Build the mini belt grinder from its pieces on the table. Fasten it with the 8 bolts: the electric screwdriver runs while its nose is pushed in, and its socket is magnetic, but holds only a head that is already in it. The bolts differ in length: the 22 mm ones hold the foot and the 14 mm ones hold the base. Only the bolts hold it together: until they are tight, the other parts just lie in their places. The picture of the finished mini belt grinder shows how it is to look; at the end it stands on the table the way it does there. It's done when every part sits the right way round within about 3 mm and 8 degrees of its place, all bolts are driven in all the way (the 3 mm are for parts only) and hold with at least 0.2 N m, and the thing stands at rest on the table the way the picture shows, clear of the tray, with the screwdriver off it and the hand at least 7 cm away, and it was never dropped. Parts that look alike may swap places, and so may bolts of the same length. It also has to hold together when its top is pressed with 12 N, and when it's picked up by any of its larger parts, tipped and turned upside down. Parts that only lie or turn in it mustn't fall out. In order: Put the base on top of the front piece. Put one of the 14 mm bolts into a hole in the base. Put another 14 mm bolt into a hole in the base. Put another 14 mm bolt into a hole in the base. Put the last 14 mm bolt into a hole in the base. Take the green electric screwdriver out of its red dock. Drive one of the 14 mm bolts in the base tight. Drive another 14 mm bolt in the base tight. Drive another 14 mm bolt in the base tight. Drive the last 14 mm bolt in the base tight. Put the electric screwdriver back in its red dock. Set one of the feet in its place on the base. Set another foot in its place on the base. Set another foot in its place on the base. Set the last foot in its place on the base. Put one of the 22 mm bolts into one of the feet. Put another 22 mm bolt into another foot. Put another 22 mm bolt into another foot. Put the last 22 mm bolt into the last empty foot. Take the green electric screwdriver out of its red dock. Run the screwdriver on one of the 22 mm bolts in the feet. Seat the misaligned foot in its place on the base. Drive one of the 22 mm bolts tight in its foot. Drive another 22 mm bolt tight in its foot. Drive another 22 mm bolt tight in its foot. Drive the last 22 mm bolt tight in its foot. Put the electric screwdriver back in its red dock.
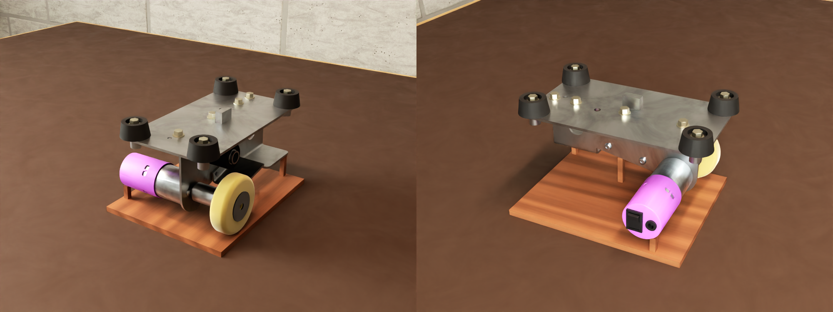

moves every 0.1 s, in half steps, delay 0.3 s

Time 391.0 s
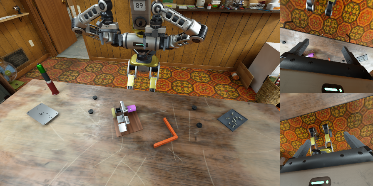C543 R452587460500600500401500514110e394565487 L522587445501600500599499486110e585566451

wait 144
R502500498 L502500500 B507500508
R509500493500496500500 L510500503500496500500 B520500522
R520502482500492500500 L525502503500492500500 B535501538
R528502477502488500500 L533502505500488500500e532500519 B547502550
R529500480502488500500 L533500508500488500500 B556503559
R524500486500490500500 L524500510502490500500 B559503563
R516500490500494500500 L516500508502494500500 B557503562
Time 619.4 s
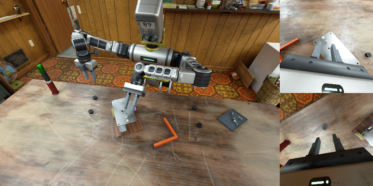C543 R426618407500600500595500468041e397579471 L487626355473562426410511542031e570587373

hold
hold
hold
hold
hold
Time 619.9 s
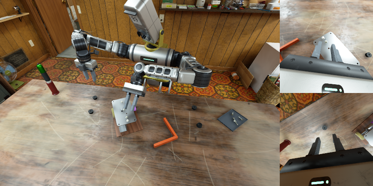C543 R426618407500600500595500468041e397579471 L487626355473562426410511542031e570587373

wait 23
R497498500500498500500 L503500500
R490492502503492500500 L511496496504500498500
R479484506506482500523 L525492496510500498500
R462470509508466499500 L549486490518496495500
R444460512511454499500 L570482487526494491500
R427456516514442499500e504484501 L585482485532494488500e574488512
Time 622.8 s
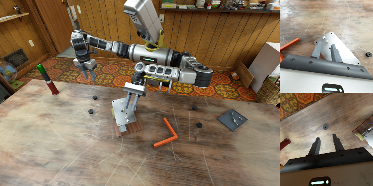C543 R425617407500600501596501472041e397579471 L488626355473564428410511543031e571587373

R418458518517436502500e510472504 L595488483537494488500
R413460520516434503500e516462506 L604490479540492488500
R412466518516434506500e520456507 L608492478540490488500
R410472517515436508500e520460507 L604492479540492488500
R410476514515436510500e516472503 L598492482539492489500
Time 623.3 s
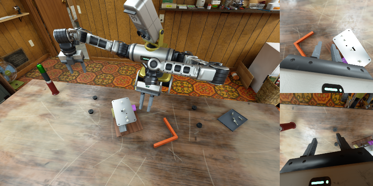C543 R407607411497599513598501520064e398576472 L509622351483583447409507541031e588585375

R406478513514436512500 L597492484538492491500
R403476513512434513500 L595492485538492491500
R397474514511432515500 L588496487535494491500
R397474514508434515500e497502519 L577498488531494492500e519496512
R404482512507440517500 L556498491521496494500
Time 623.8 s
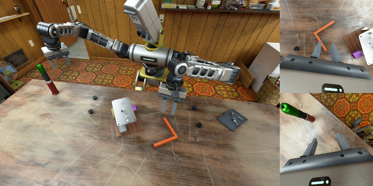C543 R383599416480596519570500572064e402568473 L537619346494598479407502535031e603587380

R417488510505448515500e487522518 L532496494511498496500e506488508
R439494505504462511500 L514500496
R462498501502476507500
R483496498
hold
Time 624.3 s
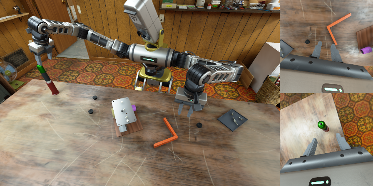C543 R359594419461591509523500597064e400571477 L552619343500600500405500532031e608587383

hold
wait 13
R499502502
R497508500
R492518501
R486532501
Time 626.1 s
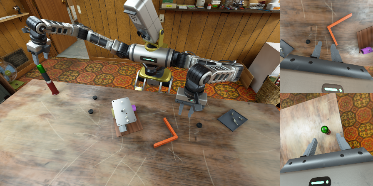C543 R355594419458590507516500599064e399572478 L552619343500600500405500532031e608586383

R482544503e485532508
R477550501
R476554500
R476554500
R477552501
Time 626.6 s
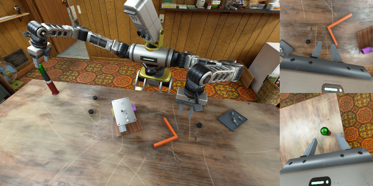C543 R353600419458590507516500599064e397576479 L552619343500600500405500532031e608586383

R482544503
R487532502
R492520501
R494510500e496516502
R497504500
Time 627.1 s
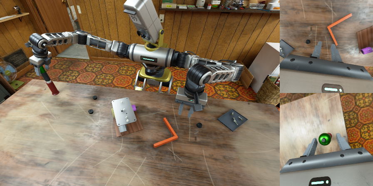C543 R347614419458590507516499599064e395583480 L552619343500600500405500532031e608586383

hold
hold
R500498500500498500460
R500498500500498500460
R500500500500500500460
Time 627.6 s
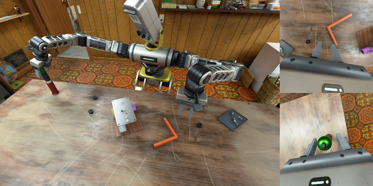C543 R345617420458590507516500599064e394585480 L552619343500600500405500532031e608586383

R500500500500502500469
hold
R500500500500500500500
hold
hold
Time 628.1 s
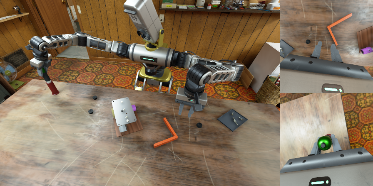C543 R345617419458590507515500599031e394585480 L552619343500600500405500532031e608586383

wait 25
R502492501
R502482501
R501466498
R501450496
R500436497
R500428500
R502426501
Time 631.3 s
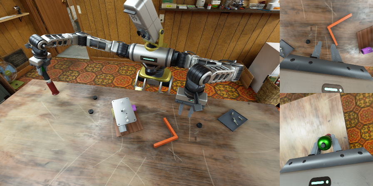C543 R345614420458591507515500599031e395584480 L552619343500600500405500532031e608586383

R503430500
R511438496500496500500
R524444491500490500500
R547458483499480502500e510480506
R569474473500472503500
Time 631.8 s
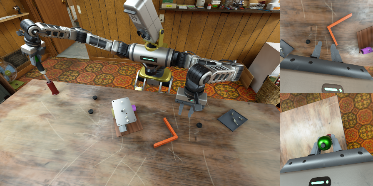C543 R345596419458591507515500599031e398576474 L552619343500600500405500532031e608586383

R586488466500468500500
R594494463501464498500
R601498461500462500500
R608498459500460500500
R605498462498460499500e506490500
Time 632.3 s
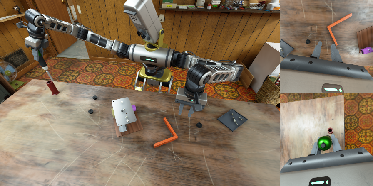C543 R360587414457590498495500600031e400572475 L552619343500600500405500532031e608586383

R601498464501460498500
R601498464501460498500
R606502458500458500500
R609500458498458499500e511480478
R609498460500458500500
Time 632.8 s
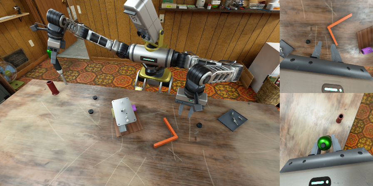C543 R387586404460590483460499592031e400571476 L552619343500600500405500532031e608587383

R605498462500460500500
R602500462500462500500
R604498464500460497500e523478467
R607496463498458499500
R610496463500458500500
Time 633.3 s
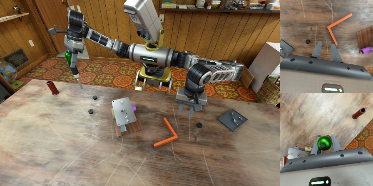C543 R415586393469590470429499570031e404566469 L552619343500600500405500532031e608586383

R610498463500458500500
R605496465500460500500e536480457
R603494468498462499500
R603494468498462499500
R603498468500462500500
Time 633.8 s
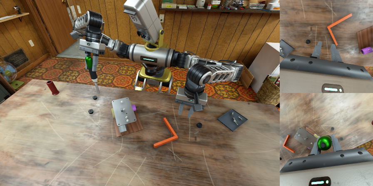C543 R444586383483590461408499539031e411561458 L552619343500600500405500532031e608586383

R586504475500468500500e536490459
R565508480498476499500
R537508488498484499500
R518506492500492500500
R505502497
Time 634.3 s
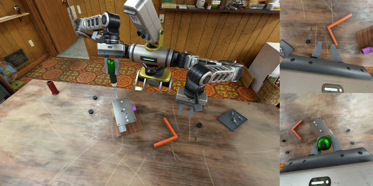C543 R469586375496591458400499508031e422557445 L552619343500600500405500532031e608586383

hold
hold
hold
hold
hold
hold
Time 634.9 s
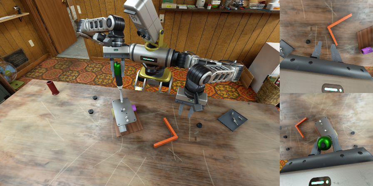C543 R476588373500590457400499498031e424557442 L552619343500600500405500532031e608586383

hold
hold
hold
R500498500
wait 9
R498506506
R495514509
R495512506
R497506503
R502504501
R502504501
R500504500
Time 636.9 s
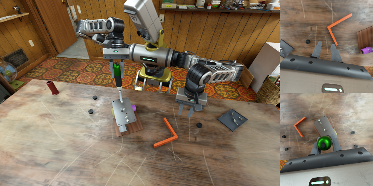C543 R475590374500590457400499498031e422558443 L552619343500600500405500532031e608586383

R499504502
R499504502
R499504502
R499504502
R499506502
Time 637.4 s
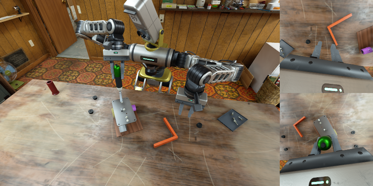C543 R475592374500590457400500498031e421559443 L552619343500600500405500532031e608586383

R502508501
R502508501503498500500
R503508500
R504508501503500500500
R507510501
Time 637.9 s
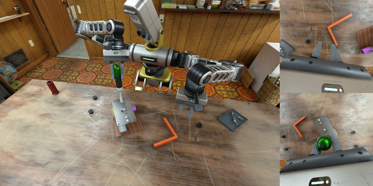C543 R475592374501590457400500498031e421559443 L552619343500600500405500532031e608586383

hold
R504510501
hold
hold
R503510500
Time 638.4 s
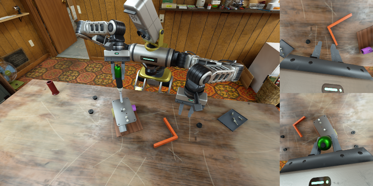C543 R476593374500590457400499498031e422559443 L552619343500600500405500532031e608586383

R502510501
R499510502
hold
hold
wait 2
Re483596429
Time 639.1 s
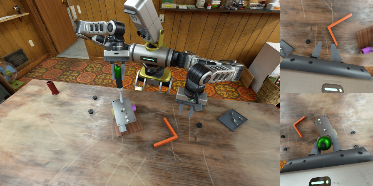C543 R475593374500590456400499498031e421559443 L552619343500600500405500532031e608586383

hold
hold
R499498502
R502492501
R500484500
R502474501
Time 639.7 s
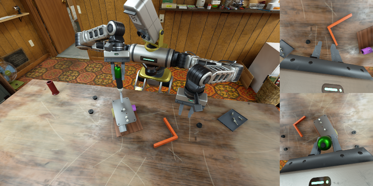C543 R476593374501590457400500498031e419571434 L552619343500600500405500532031e608587383

R503472500
R502482494
R501490493
R501496496
hold
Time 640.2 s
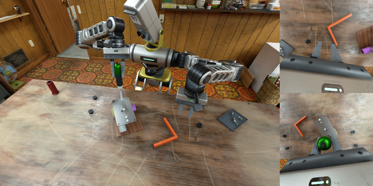C543 R476589374501591458400500498031e421569434 L552619343500600500405500532031e608586383

hold
hold
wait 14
R500504503
R499512507
R498516506
